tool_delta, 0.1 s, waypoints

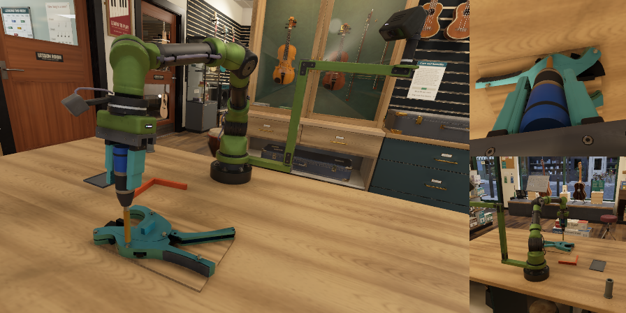R -191 202 415, -4 99 -12, -93 0 36, 37. Camera 388, 3 31 95, 100 -9 0

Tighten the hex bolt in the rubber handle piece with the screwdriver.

R495482487500499501464
